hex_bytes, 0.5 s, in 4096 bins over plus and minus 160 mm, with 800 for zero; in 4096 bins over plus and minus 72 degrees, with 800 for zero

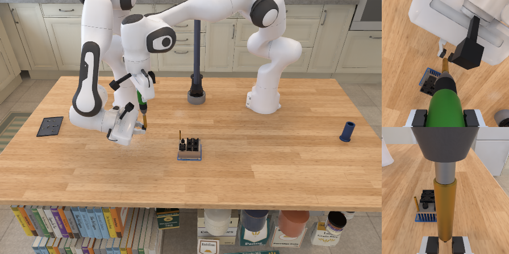R -194 740 955, 97 24 -3, -3 0 -100, 13. L -183 581 955, 0 100 0, -45 0 89, 35. Camera 894, 0 61 79, 100 0 0

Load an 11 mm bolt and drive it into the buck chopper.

7B87D96D38067FE815D7275D79D7E8800800800FFF
